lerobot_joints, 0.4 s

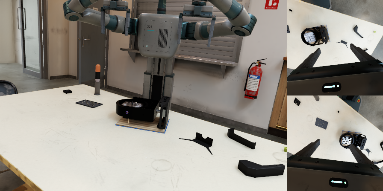R joints 96 36 -63 115 -71 115 -95, 492 -175 469, 0 0 -100, 0 100 0, 128. L joints 95 42 -68 95 -83 115 -124, 609 268 452, 0 0 -100, 0 100 0, 128. Torso joints 765. Base. Camera 1749 315 475, -94 -22 -26, -25 97 8
{"right_j1.pos": 96.4, "right_j2.pos": 36.0, "right_j3.pos": -62.5, "right_j4.pos": 115.1, "right_j5.pos": -70.7, "right_j6.pos": 115.4, "right_j7.pos": -95.2, "right_grip.pos": 100, "left_j1.pos": 95.5, "left_j2.pos": 41.9, "left_j3.pos": -67.7, "left_j4.pos": 95.2, "left_j5.pos": -83.1, "left_j6.pos": 115.2, "left_j7.pos": -124.4, "left_grip.pos": 100, "t1.pos": 765.2, "forward.pos": 0.0, "left.pos": 0.0, "turn_left.pos": 0.0}

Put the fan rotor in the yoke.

{"right_j1.pos": 96.3, "right_j2.pos": 36.1, "right_j3.pos": -62.5, "right_j4.pos": 115.0, "right_j5.pos": -70.8, "right_j6.pos": 115.5, "right_j7.pos": -95.5, "right_grip.pos": 100, "left_j1.pos": 95.5, "left_j2.pos": 41.7, "left_j3.pos": -67.8, "left_j4.pos": 94.9, "left_j5.pos": -83.2, "left_j6.pos": 115.2, "left_j7.pos": -124.4, "left_grip.pos": 100, "t1.pos": 765.2, "forward.pos": 9.5, "left.pos": 107.4, "turn_left.pos": -8.8}
